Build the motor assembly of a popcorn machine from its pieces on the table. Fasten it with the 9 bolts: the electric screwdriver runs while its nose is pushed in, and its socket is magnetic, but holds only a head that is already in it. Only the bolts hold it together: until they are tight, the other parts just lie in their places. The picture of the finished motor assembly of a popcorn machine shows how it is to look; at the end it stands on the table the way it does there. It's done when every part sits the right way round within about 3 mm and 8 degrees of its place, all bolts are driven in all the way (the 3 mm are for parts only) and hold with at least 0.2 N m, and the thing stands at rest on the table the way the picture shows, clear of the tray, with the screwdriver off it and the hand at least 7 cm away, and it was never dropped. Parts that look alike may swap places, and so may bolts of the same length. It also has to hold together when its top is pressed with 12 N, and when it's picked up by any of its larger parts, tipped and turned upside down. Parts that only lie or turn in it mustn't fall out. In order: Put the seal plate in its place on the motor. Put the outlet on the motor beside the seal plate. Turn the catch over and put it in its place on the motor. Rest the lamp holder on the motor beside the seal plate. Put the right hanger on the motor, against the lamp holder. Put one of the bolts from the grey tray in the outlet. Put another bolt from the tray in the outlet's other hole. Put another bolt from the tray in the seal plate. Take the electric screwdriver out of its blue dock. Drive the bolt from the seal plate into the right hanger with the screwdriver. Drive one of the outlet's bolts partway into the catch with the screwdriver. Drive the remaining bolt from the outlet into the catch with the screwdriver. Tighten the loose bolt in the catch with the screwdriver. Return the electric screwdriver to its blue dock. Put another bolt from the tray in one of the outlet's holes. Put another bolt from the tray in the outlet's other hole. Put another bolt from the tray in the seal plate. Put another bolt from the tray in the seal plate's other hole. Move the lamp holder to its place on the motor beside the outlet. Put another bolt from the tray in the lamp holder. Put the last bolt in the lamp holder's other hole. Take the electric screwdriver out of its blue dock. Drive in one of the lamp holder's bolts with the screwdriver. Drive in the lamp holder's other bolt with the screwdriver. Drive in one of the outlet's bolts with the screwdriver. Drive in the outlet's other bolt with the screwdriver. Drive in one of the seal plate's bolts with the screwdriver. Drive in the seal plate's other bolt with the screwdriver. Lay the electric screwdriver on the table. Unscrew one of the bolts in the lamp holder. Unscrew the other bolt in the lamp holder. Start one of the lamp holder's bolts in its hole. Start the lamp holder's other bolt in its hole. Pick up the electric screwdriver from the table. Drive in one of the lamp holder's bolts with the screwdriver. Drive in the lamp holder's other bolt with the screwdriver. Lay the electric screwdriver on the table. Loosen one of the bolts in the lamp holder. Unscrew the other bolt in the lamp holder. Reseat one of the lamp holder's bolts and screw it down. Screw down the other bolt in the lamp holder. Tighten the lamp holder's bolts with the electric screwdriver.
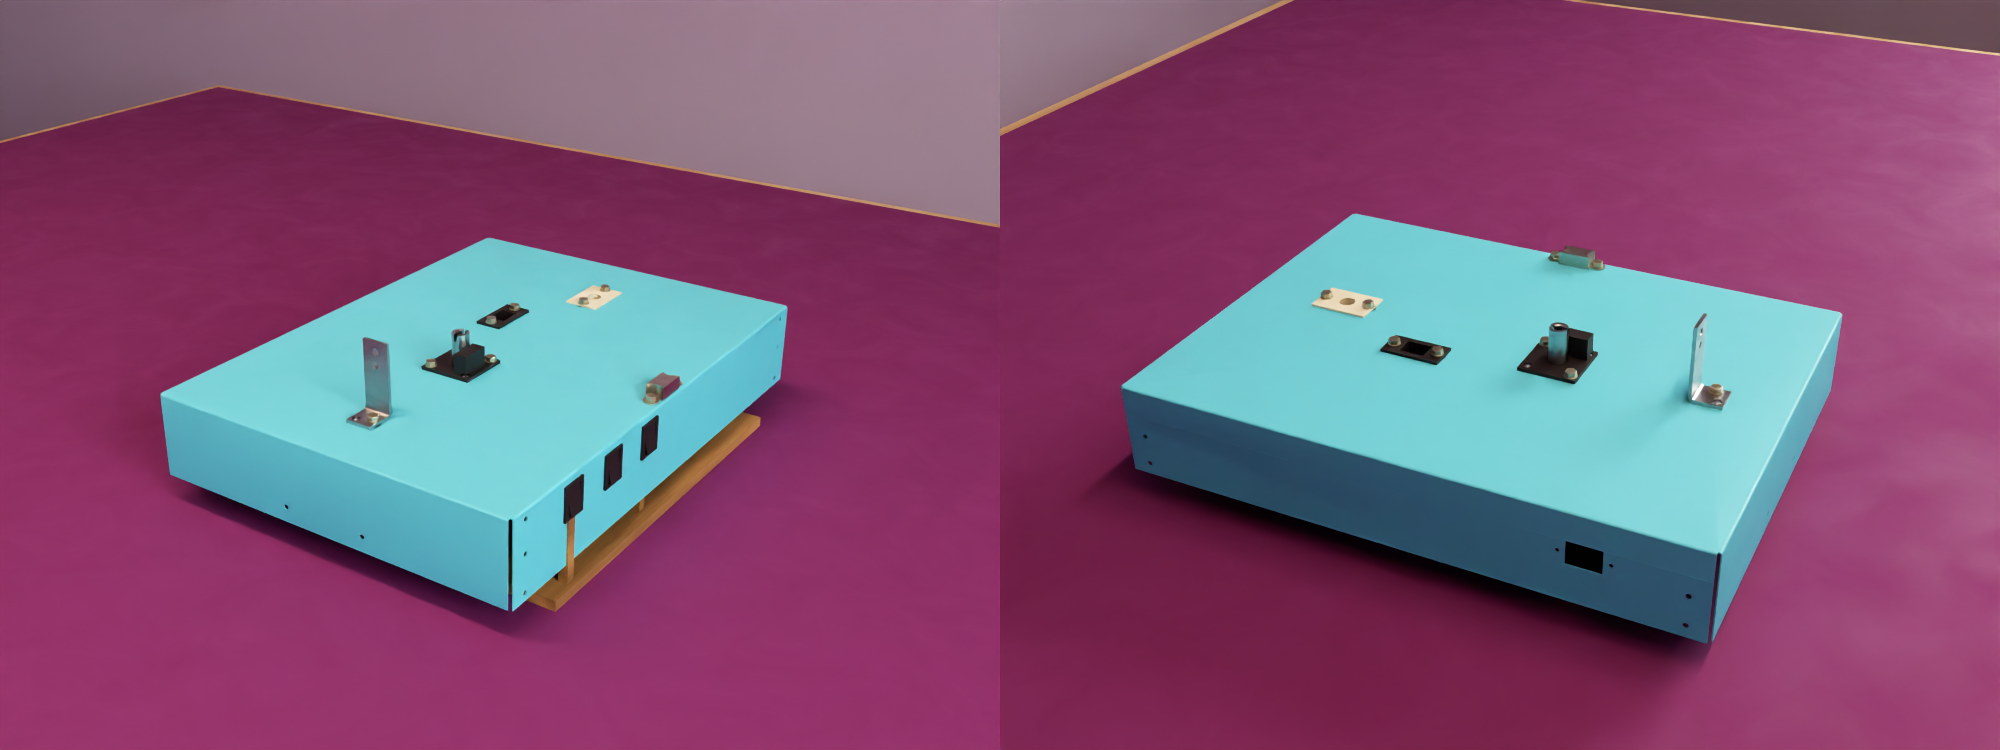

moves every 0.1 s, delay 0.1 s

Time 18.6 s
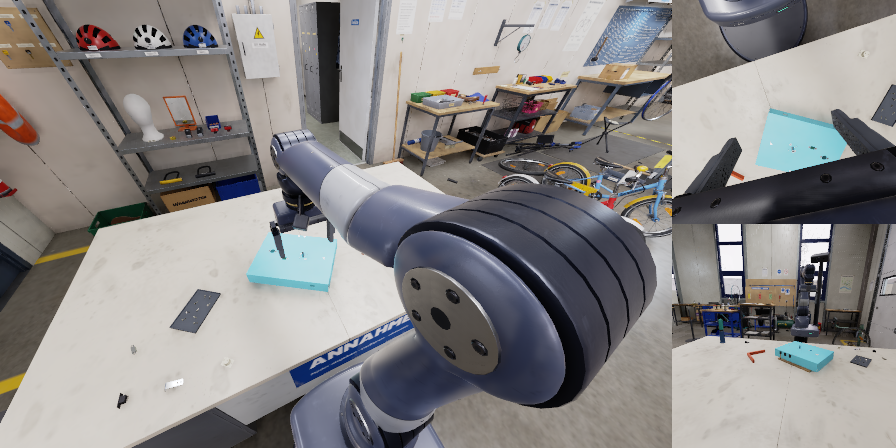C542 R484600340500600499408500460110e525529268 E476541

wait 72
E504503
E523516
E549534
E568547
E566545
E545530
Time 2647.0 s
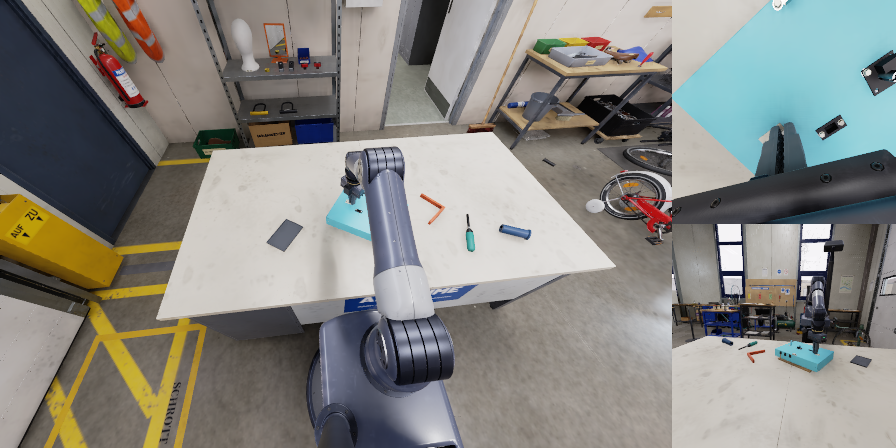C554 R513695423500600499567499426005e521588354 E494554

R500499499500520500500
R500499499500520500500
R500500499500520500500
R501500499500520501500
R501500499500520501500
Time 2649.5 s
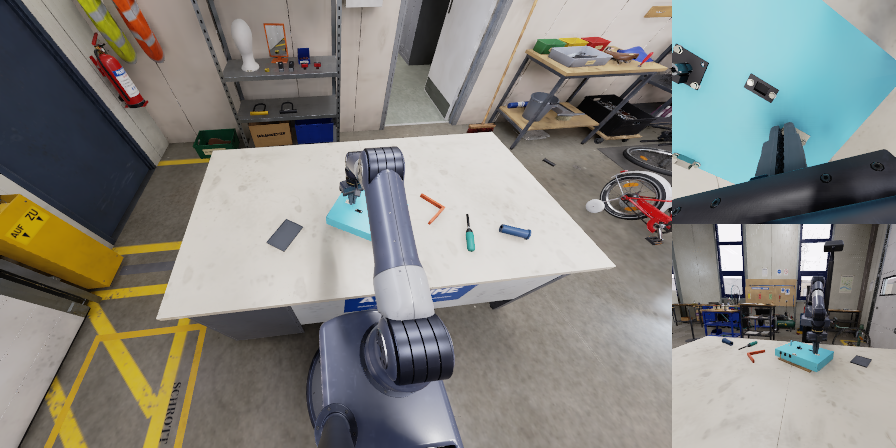C554 R513695423500600499405500468005e521588354 E494554

R500499499500520500500
R500499499500499500500
hold
hold
hold
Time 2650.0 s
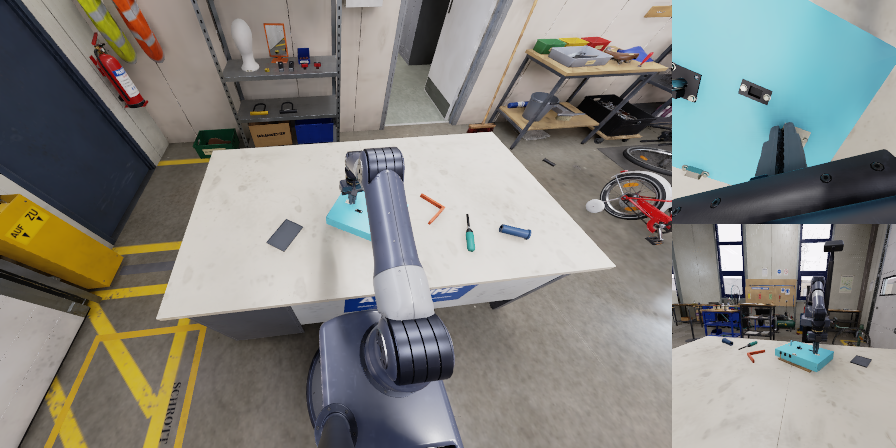C554 R513695423500600499403500474005e521588354 E494554

hold
hold
hold
hold
hold
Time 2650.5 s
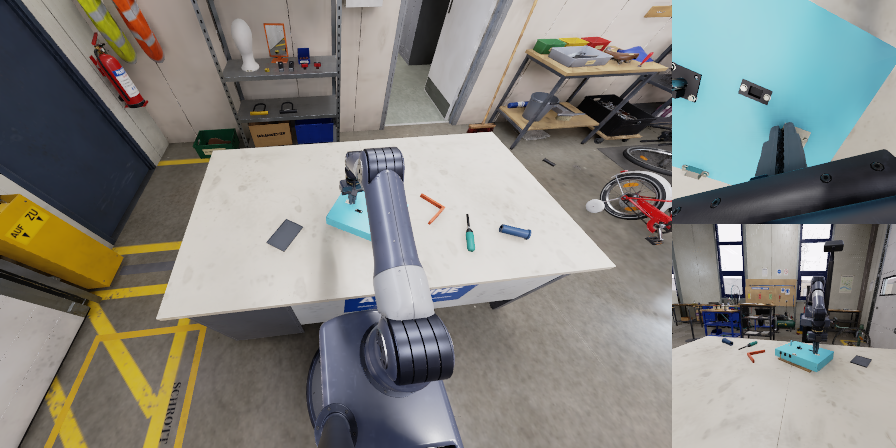C554 R513695423500600499403500474005e521588354 E494554

hold
hold
hold
hold
hold
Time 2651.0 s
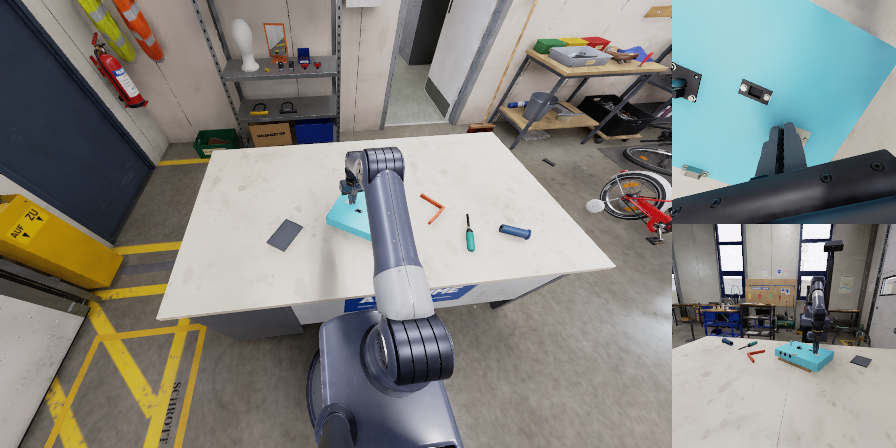C554 R513695423500600499403500474005e521588354 E494554

hold
hold
hold
hold
hold
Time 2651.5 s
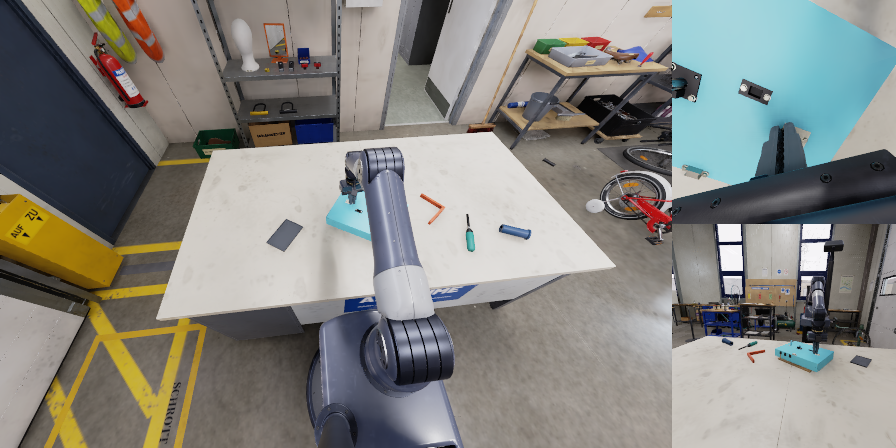C554 R513695423500600499403500474005e521588354 E494554

hold
hold
hold
hold
hold
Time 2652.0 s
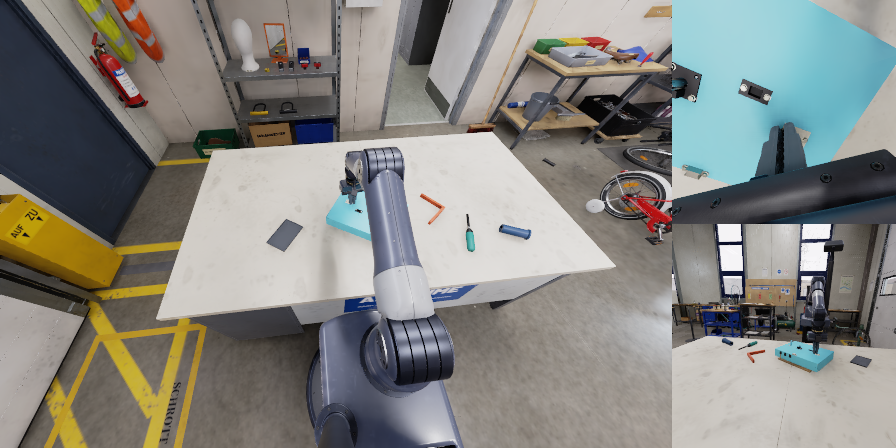C554 R513695423500600499403500474005e521588354 E494554

hold
hold
hold
hold
hold
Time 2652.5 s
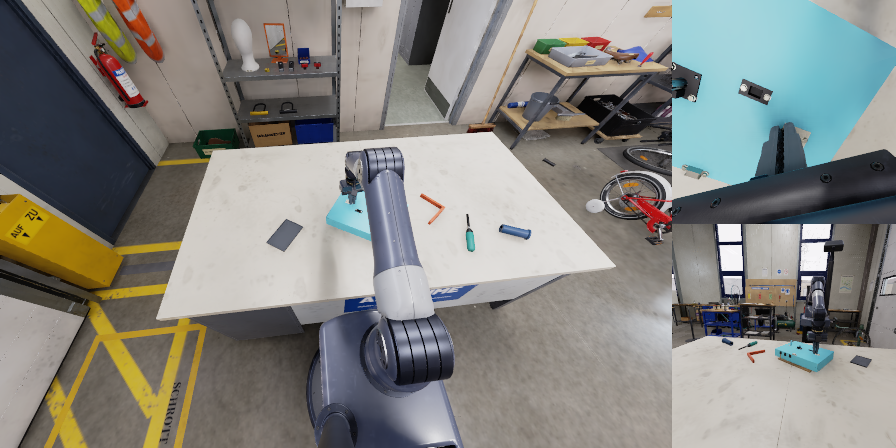C554 R513695423500600499403500474005e521588354 E494554

hold
hold
hold
hold
hold
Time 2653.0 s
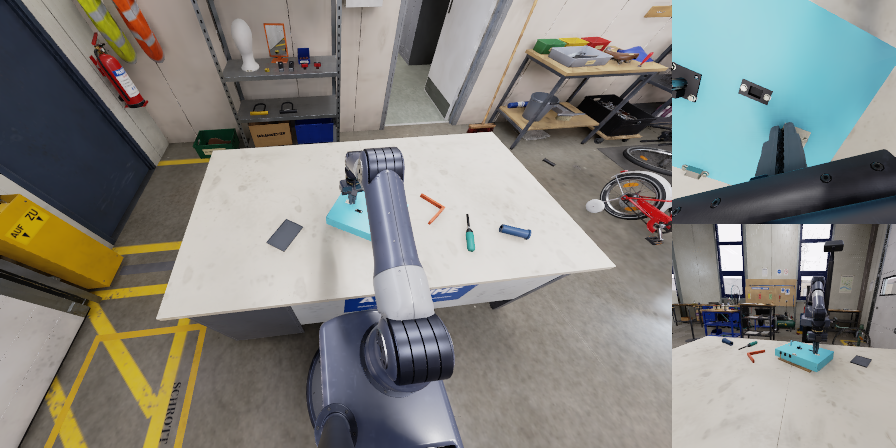C554 R513695423500600499403500474005e521588354 E494554

hold
hold
hold
hold
hold
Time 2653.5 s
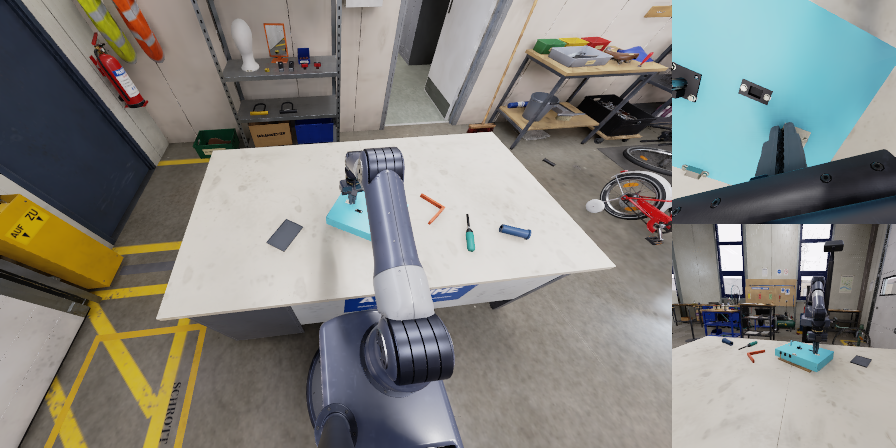C554 R513695423500600499403500474005e521588354 E494554

hold
hold
hold
hold
R500499499500500500514
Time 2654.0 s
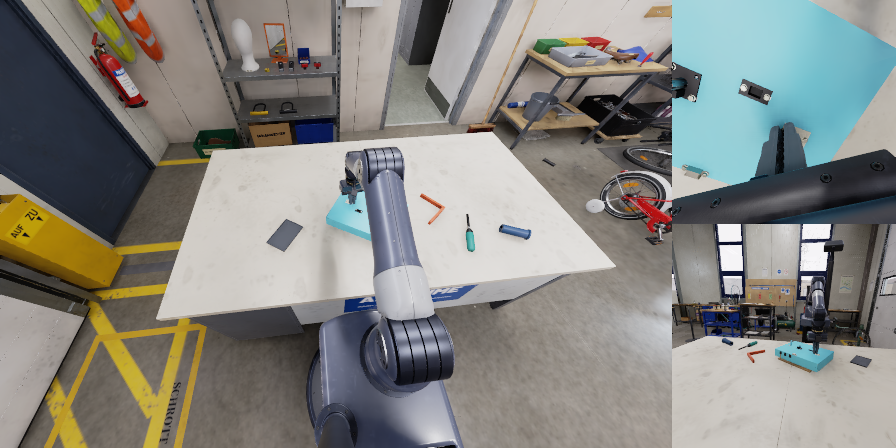C554 R513695423500600499403500474005e521588354 E494554

R500499499500500500508
hold
hold
hold
hold
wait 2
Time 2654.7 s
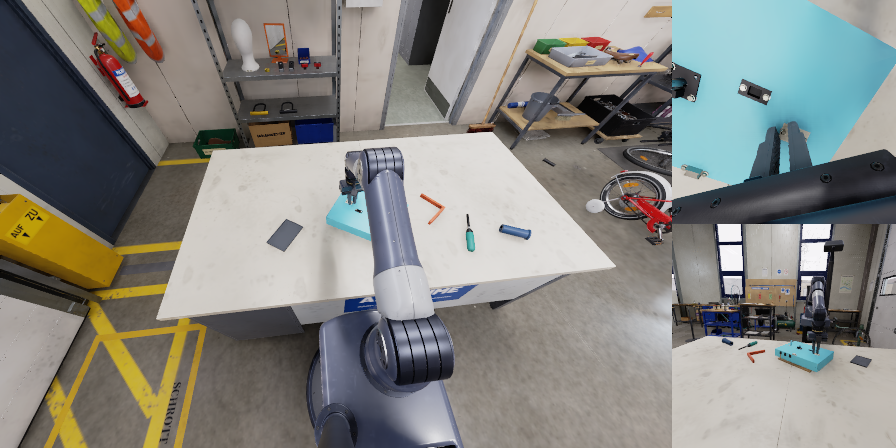C554 R513695423500600499403500474013e521588354 E494554

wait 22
R500497499502502500515
R499491499505506500500
R497487499508511500540
R495490499513517499532
R495496498516520498529
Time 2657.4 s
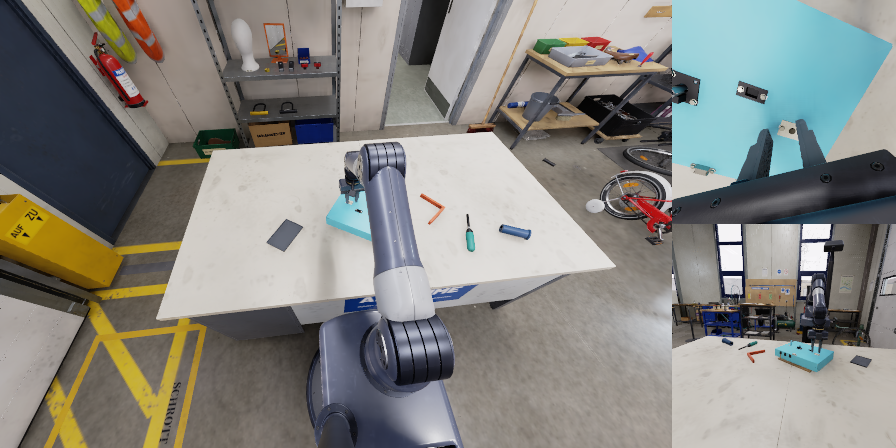C554 R516690420501600506401502483035e524581349 E494554

R496499498516520498500
R497499499515518499500
R497498499514517499500
R498498498512515499500
R498499498510513499500
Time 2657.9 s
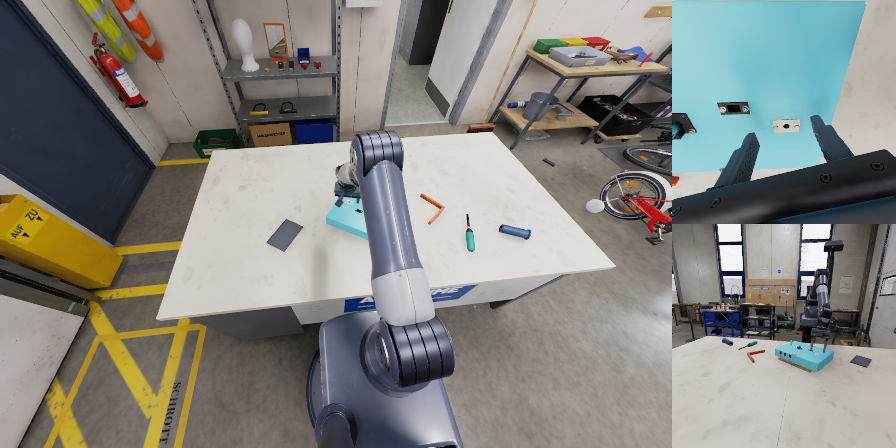C554 R510691422511594532402505520064e515574347 E494554

R497499498509512499500
R497499498509512499500
R498500498508510500500
hold
R500500499501502500500
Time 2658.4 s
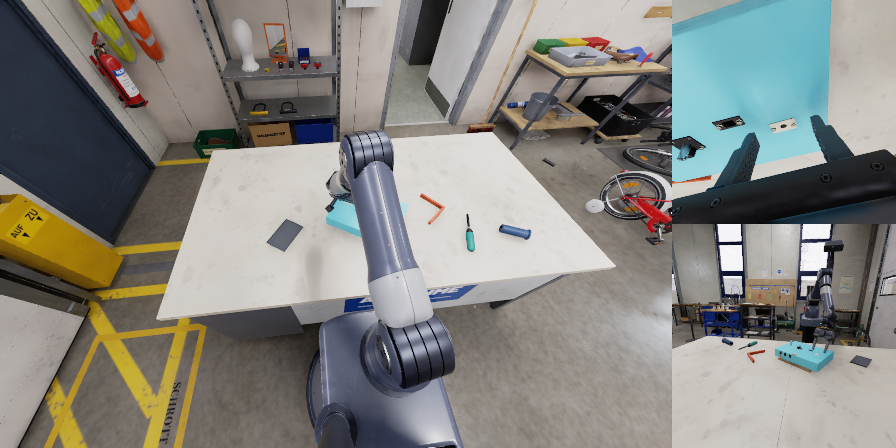C554 R509691422521587544409501542064e510573345 E494554

hold
hold
hold
hold
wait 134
R501498499500498500494
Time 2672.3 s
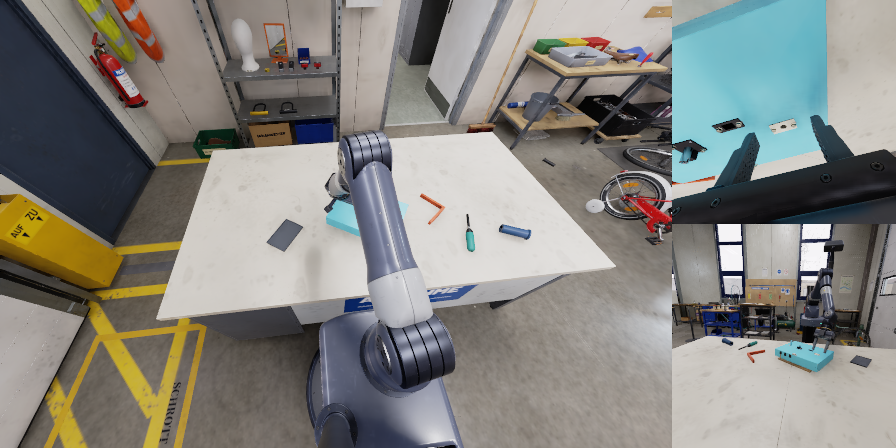C554 R509691422522587545410500543064e509573345 E494554

R502494500498493499500
R502492501497488498488
R501494501496484498500
R501497500495483498485
R502498501494482497500
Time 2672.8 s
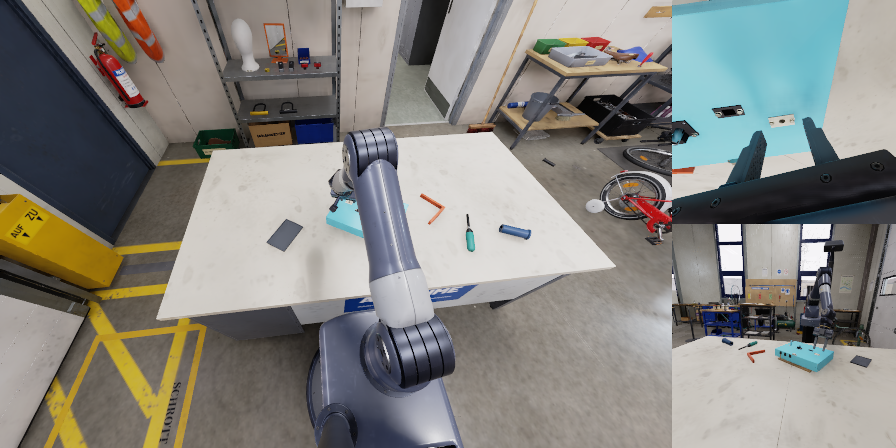C554 R509689422514589543402505521037e513571345 E494554

R502499501494481497487
R501500500494482497500
R501499500494481497491
R502499500495481498500
R503500500494480497496
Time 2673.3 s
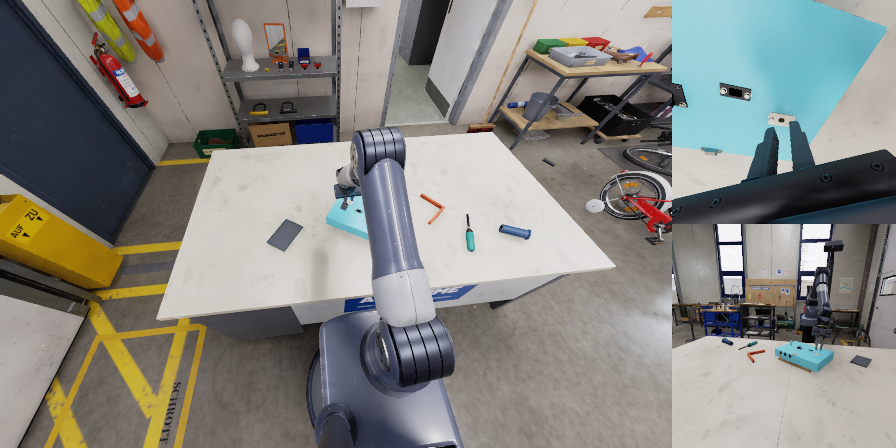C554 R509689423505593536402511485016e516571346 E494554

R503500500493478497500
R502500500493476497500
R502500499493475496500
R503501499493474496500
R503501499492474496500
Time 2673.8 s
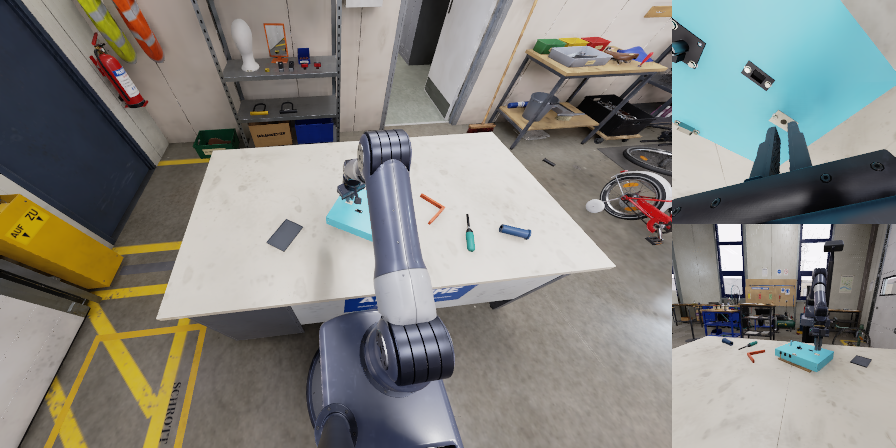C554 R510690423497597524420512442012e520574348 E494554

R504501498492474496500
R504502498492474496500
R504501499492475496500
R504502499493475496500
R504502498493476497500
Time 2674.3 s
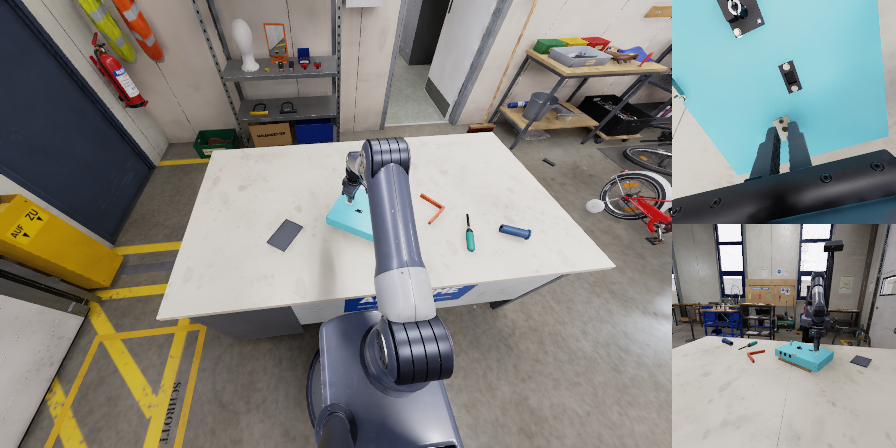C554 R512691423497600508454506412012e521580350 E494554

R503505498494479497500
R503506500496484497500
R502504500498492499500
R501501499499498500500
hold
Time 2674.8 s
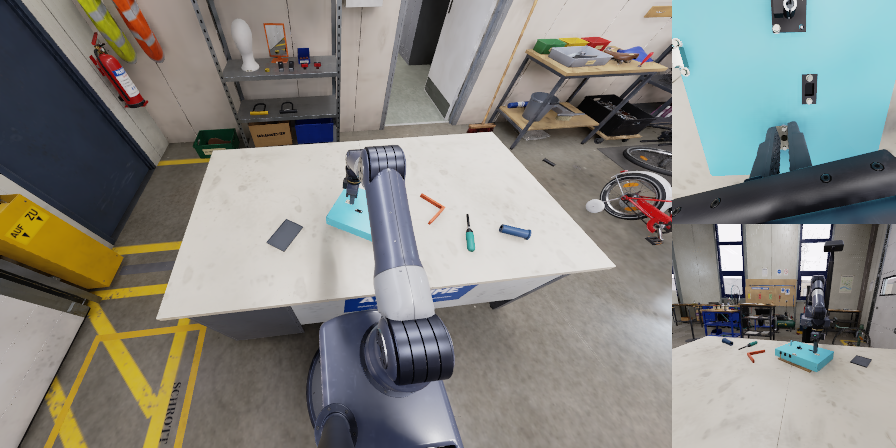C554 R517691421499600499481499402012e525585351 E494554

hold
hold
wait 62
R500500499500501500500
R500502500500502500500
R500503500
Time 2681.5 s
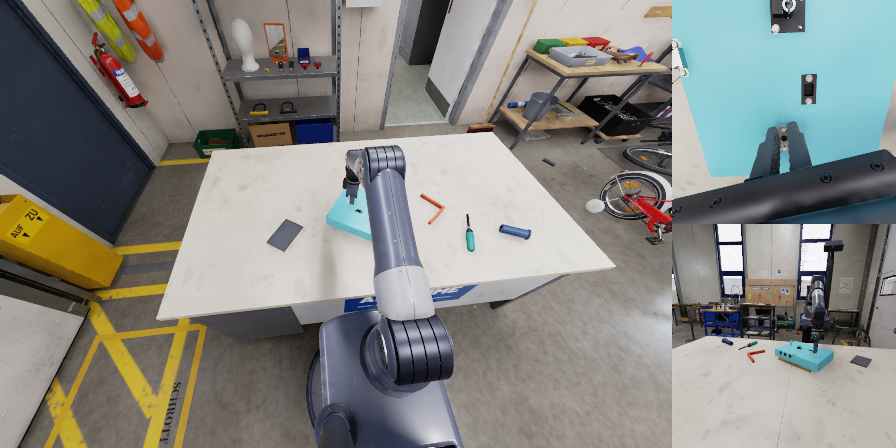C554 R513694423500600499480499402012e521587353 E494554

R500502500
R501501499
R501501499
hold
R500500499
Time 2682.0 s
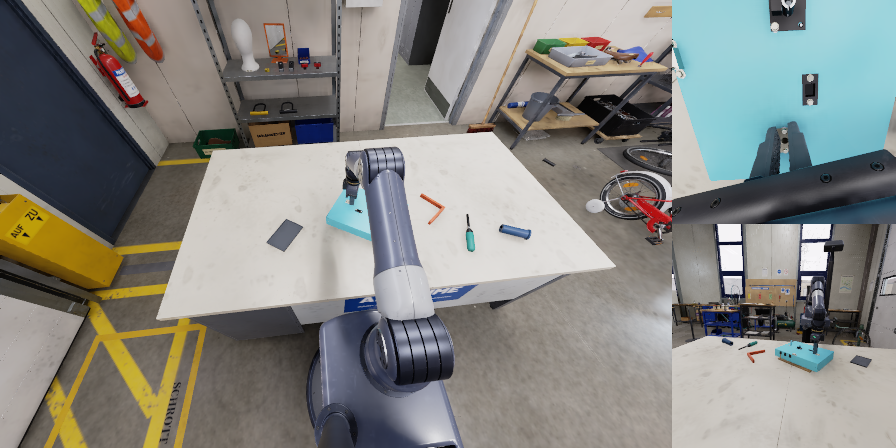C554 R513695423500600499479499402012e521588354 E494554

R500500499
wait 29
R500500499
hold
hold
hold
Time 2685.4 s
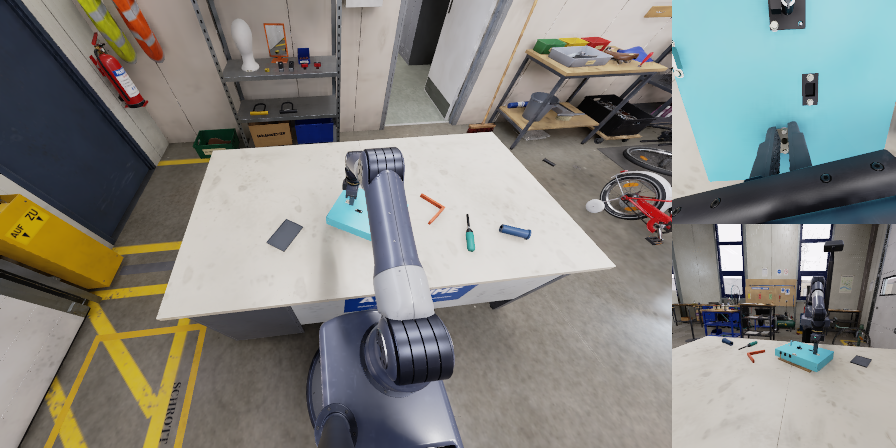C554 R513695423500600499479499402012e521588354 E494554

hold
hold
hold
hold
hold
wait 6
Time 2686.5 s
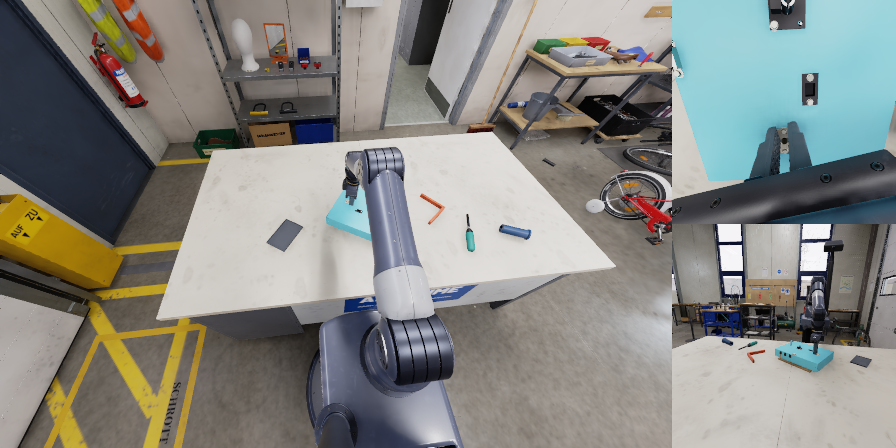C554 R513695423500600499479499402012e521588354 E494554

hold
hold
hold
hold
hold
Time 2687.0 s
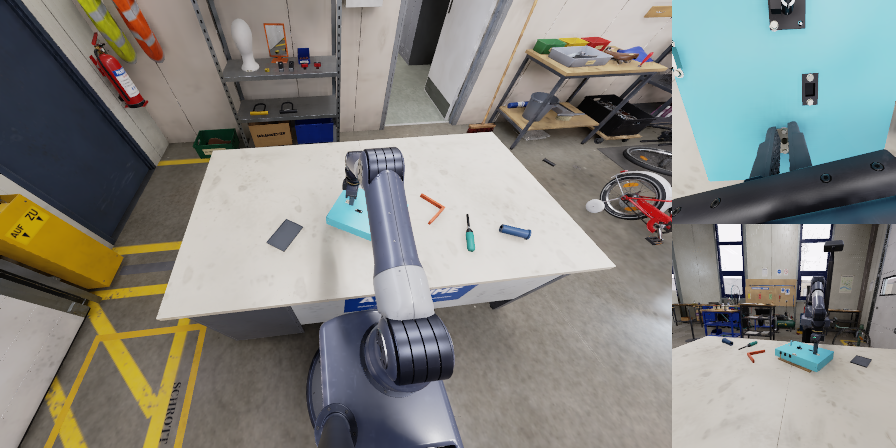C554 R513695423500600499479499402012e521588354 E494554

hold
hold
hold
hold
hold
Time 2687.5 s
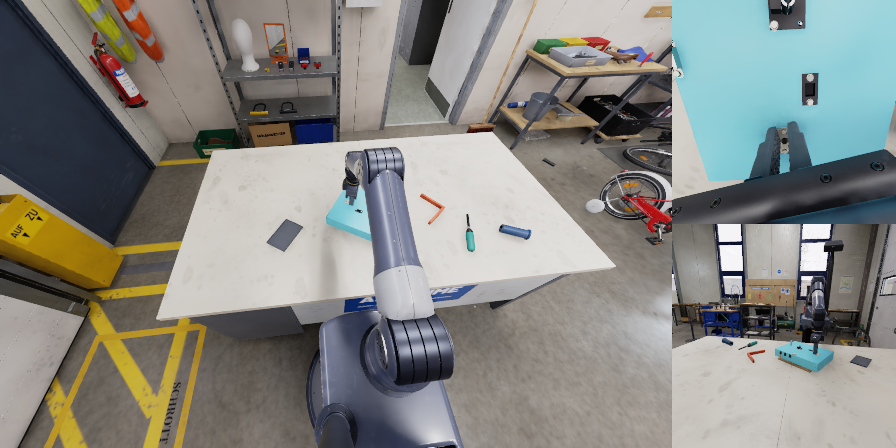C554 R513695423500600499479499402012e521588354 E494554

hold
hold
hold
hold
hold
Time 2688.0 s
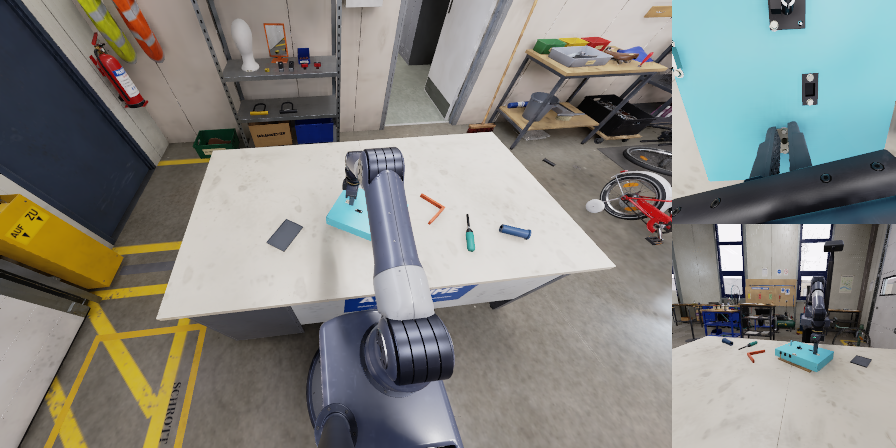C554 R513695423500600499479499402012e521588354 E494554

hold
hold
R501499500
hold
hold
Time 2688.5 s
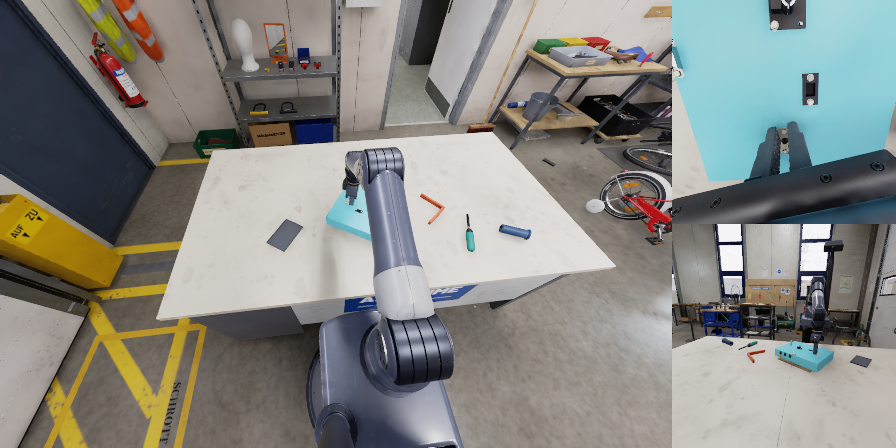C554 R513695423500600499479499402012e521588354 E494554

hold
hold
hold
hold
hold
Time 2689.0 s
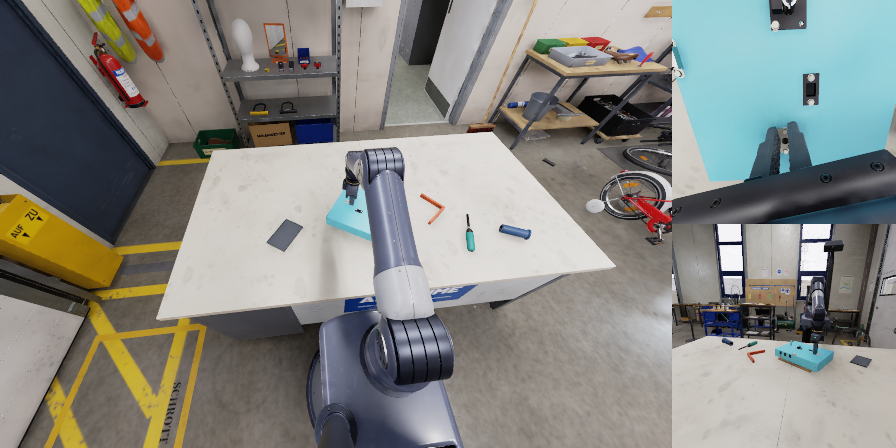C554 R513695423500600499479499402012e521588354 E494554

hold
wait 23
R501500498
hold
hold
hold
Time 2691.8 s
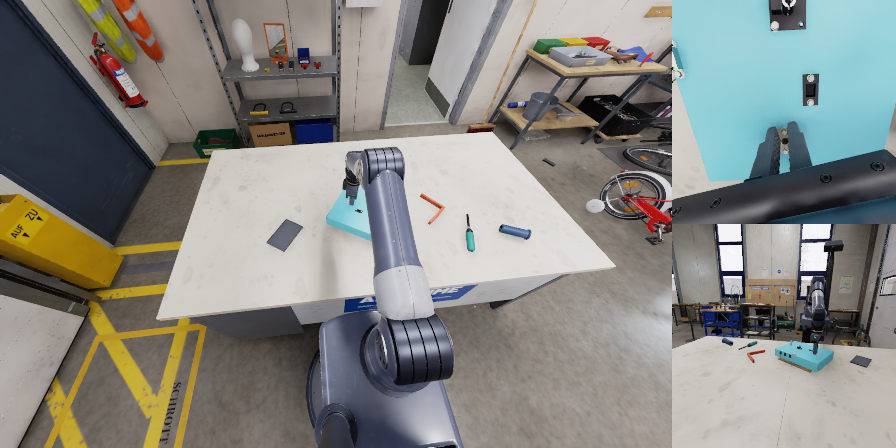C554 R513695423499600499479499402013e521588354 E494554

hold
hold
hold
hold
hold
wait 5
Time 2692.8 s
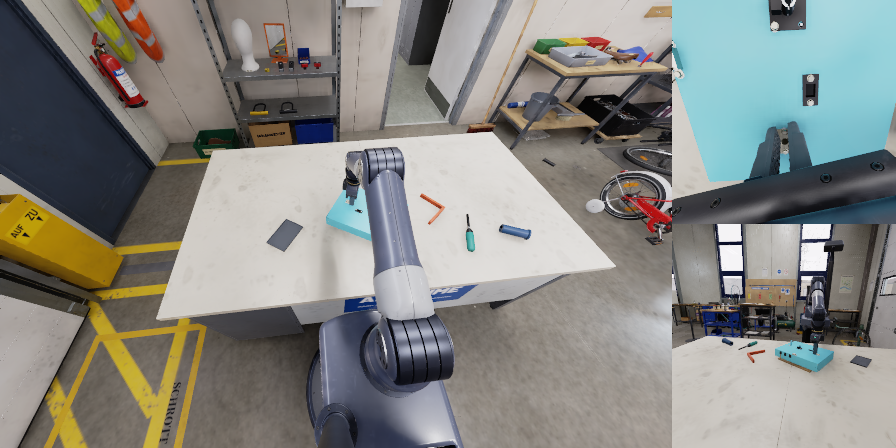C554 R513695423499600499479499402013e521588354 E494554

hold
hold
hold
hold
hold
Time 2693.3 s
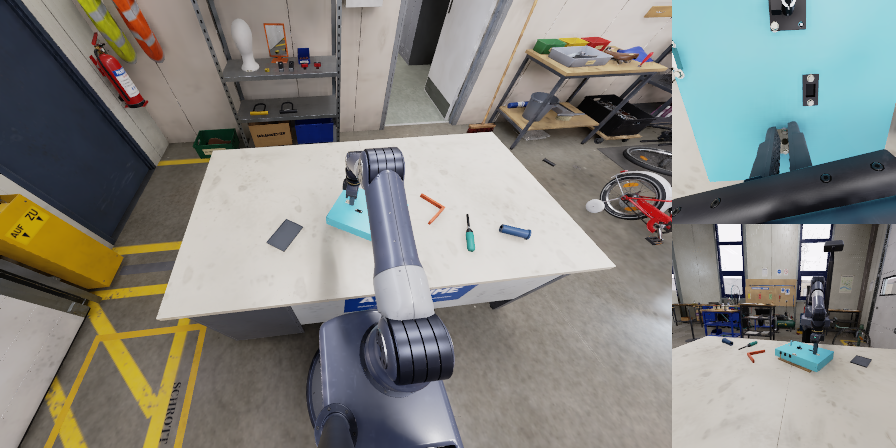C554 R513695423499600499479499402013e521588354 E494554

hold
hold
hold
hold
hold
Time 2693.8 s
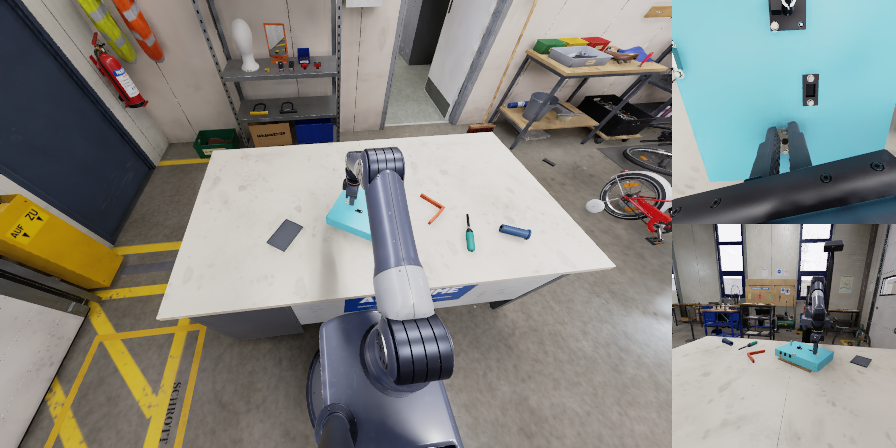C554 R513695423499600499479499402013e521588354 E494554

hold
hold
hold
hold
hold
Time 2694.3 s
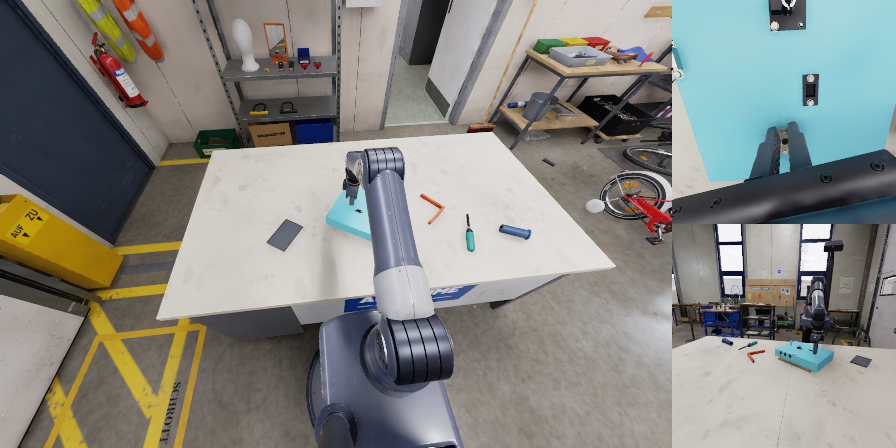C554 R513695423499600499479499402013e521588354 E494554

hold
hold
hold
R500500499500500500488
hold
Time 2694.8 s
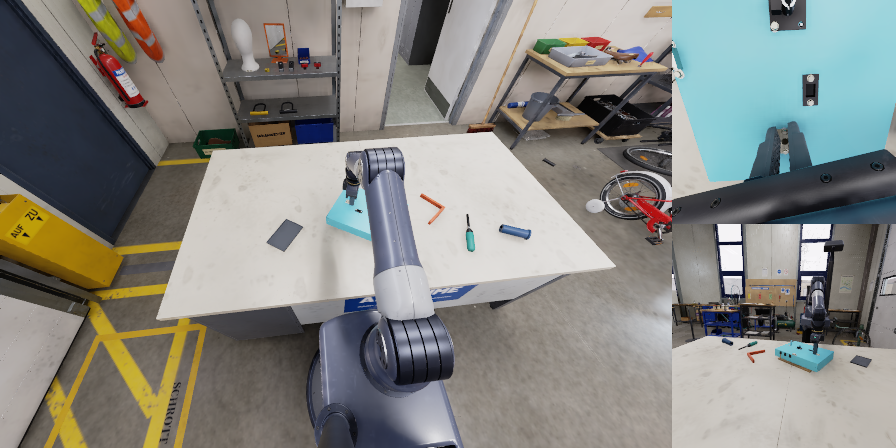C554 R513695423499600499479499402013e521588354 E494554

hold
hold
hold
hold
hold
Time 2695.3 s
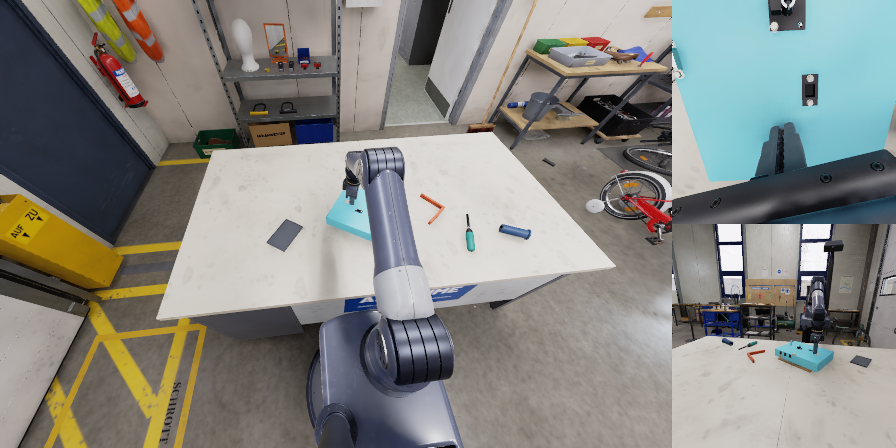C554 R513695423499600499479499402005e521588354 E494554

hold
hold
hold
hold
hold
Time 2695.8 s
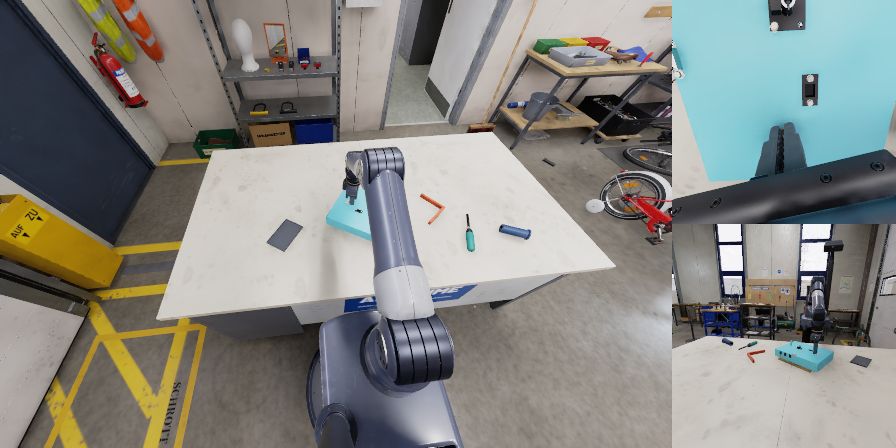C554 R513695423499600499479499402005e521588354 E494554

R500500499500498500500
R500500499500491500500
R500500499500485500500
R500500499500483500500
R500500499500483500500
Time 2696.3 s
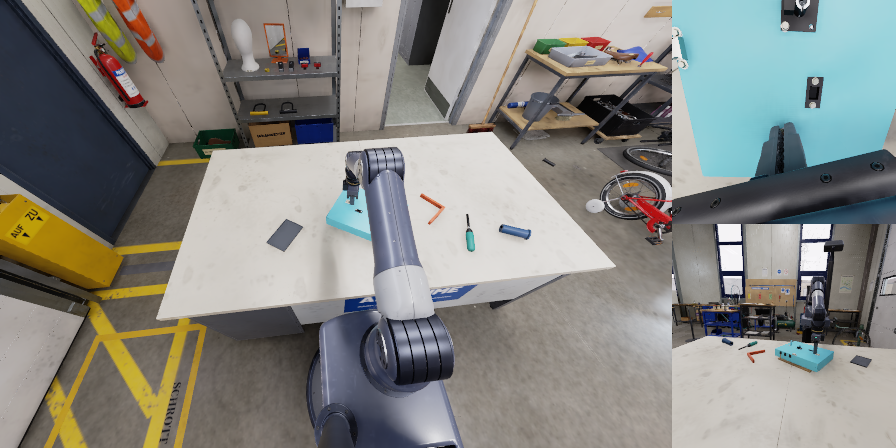C554 R513695423500600499492499400005e521588354 E494554

R500500499500483500500
R501500499500483500500
R501500499500483500500
R501500499500482500500
R501501499500482500500
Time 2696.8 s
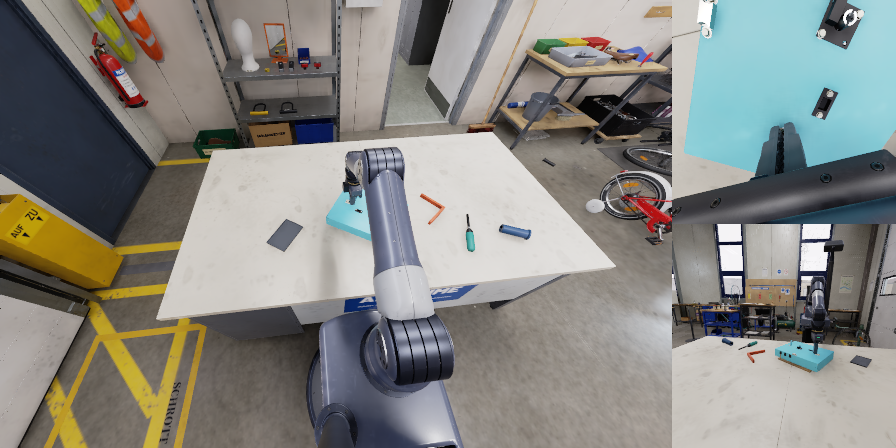C554 R513695423500600499527499404005e521588354 E494554

R501501499500483500500
R501501499500483500500
R501500499500483500500
R501500499500483500500
R501500499500483500500
